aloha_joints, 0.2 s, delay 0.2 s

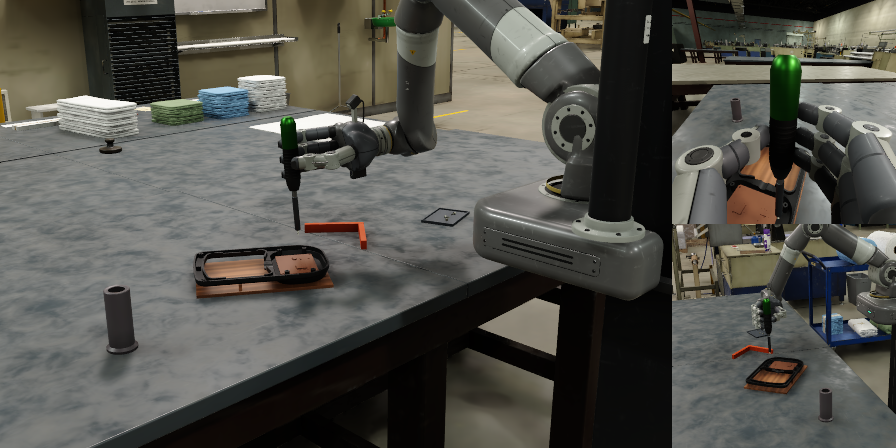R joints -3 49 -24 109 51 127 -109, 609 122 210, 23 97 -8, 97 -23 -1, 24, tips 0 -26 175, 30 21 178, 0 21 178, -30 22 178. Torso joints 705. Base. Camera -533 1065 542, 70 -64 -30, -68 -73 -1
[-0.047, 0.850, -0.412, 1.907, 0.884, 2.213, -1.909, 0.16, 0.000, -0.026, 0.175, 0.030, 0.021, 0.178, 0.000, 0.021, 0.178, -0.030, 0.022, 0.178, 0.705, 0.000, 0.000, 0.000]

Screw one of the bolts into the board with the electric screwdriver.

[-0.069, 0.865, -0.366, 2.027, 1.045, 2.196, -2.002, 0.06, 0.000, -0.004, 0.167, 0.030, 0.010, 0.174, 0.000, 0.009, 0.174, -0.030, 0.009, 0.173, 0.705, 0.000, 0.000, 0.000]
